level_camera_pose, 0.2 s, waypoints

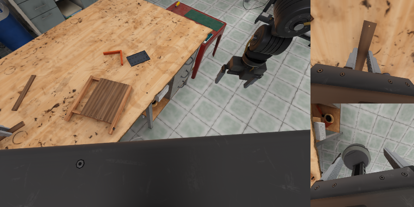R 325 470 328, 0 100 0, 98 0 -19, 110. L -748 667 165, 0 100 0, 68 0 -73, 26. Base. Camera 721, 0 90 44, 100 0 0
R581618332500600500598500481110 L313667291500600500568500427026 B500500500

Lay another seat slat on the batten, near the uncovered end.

L323663299500600500572500430015
